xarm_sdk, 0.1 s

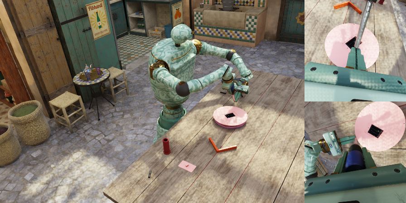R 526 -11 250, 0 48 -88, 1 -88 -48, 37. L 526 72 119, 1 -81 -58, -100 -1 0, 2. Base. Camera 1156 -1445 1173, -59 61 -54, 76 64 -11
right.set_servo_cartesian([526.2, -11.4, 249.9, -151.1, -0.2, 0.2])
right.set_gripper_position(287)
left.set_servo_cartesian([526.4, 72.2, 118.9, -179.8, -54.6, -89.8])
left.set_gripper_position(14)
base.move(0.0, 0.0, 0.0)

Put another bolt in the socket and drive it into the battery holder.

right.set_servo_cartesian([526.3, -10.1, 245.1, -150.7, -0.1, 0.3])
right.set_gripper_position(157)
left.set_servo_cartesian([526.2, 70.9, 120.6, -179.5, -54.9, -90.1])
left.set_gripper_position(0)
base.move(0.0, 0.1, 0.0)
